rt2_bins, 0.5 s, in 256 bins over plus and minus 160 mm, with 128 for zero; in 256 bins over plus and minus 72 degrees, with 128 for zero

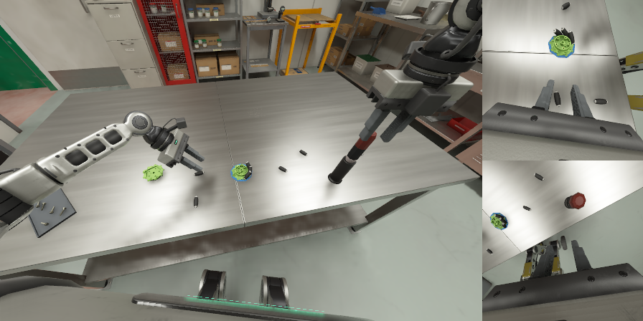R 405 -259 269, 0 0 -100, 0 -100 0, 34. L 448 180 71, 4 -64 -77, -100 -5 -1, 34. Base. Head 5 50. Camera 117 7 498, 64 6 -77, 9 -100 0

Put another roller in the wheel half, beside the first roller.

0 128 128 128 128 128 128 175 126 145 112 120 128 157 177 128 128 128 128 128
